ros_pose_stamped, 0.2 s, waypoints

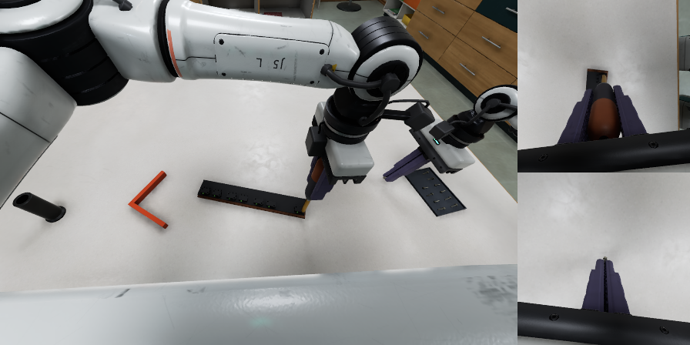R 427 -399 47, 2 25 -97, 99 10 5, 2. L 342 -135 162, 1 0 -100, -100 0 -1, 32. Base. Camera 141 -4 523, 56 -3 -83, -5 -100 0
right_pose: {position: {x: 0.4273, y: -0.3994, z: 0.0475}, orientation: {x: -0.663, y: -0.737, z: -0.103, w: 0.076}}
right_gripper: {position: 0.0017}
left_pose: {position: {x: 0.3422, y: -0.1349, z: 0.1618}, orientation: {x: -0.706, y: 0.709, z: -0.002, w: 0.001}}
left_gripper: {position: 0.0321}
base: {forward: 0.0000, left: 0.0000, turn_left: 0.000}

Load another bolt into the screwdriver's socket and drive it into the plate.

right_pose: {position: {x: 0.4137, y: -0.3464, z: 0.0522}, orientation: {x: -0.672, y: -0.716, z: -0.148, w: 0.116}}
right_gripper: {position: 0.0000}
left_pose: {position: {x: 0.3421, y: -0.1349, z: 0.1609}, orientation: {x: -0.706, y: 0.709, z: -0.002, w: 0.001}}
left_gripper: {position: 0.0221}
base: {forward: 0.0000, left: -0.0001, turn_left: 0.000}
